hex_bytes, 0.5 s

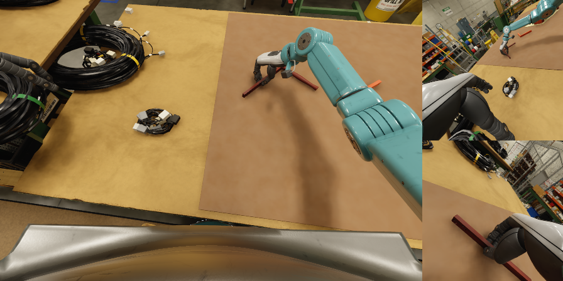R 187 505 515, 0 100 -1, -66 0 75, 3, tips 16 36 124, 22 53 125, 5 54 125. L -355 272 220, 11 99 -9, -60 0 -80, 96, tips 15 12 123, 21 -106 124, 4 -106 125. Base. Camera 1279, 0 89 46, 100 0 0

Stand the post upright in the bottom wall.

8587C55277C280D78BFFF8008008007FE7F0808800800800800800800800800800000800800800800800800800800800800800800
